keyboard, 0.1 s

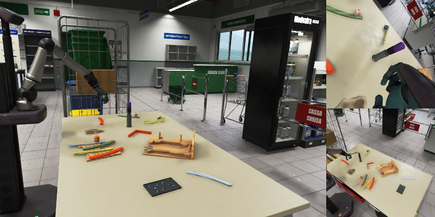R -477 371 1755, -6 97 -24, 91 15 38, 13, tips 17 27 106, 17 67 108, 6 44 75, -10 40 66, -22 39 60. Base. Camera 573, 1 22 98, 100 -3 0

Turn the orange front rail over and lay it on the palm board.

> a3 f12 w17 k2 q1 l1 z4 thumb 0 -2 0 index 0 1 0
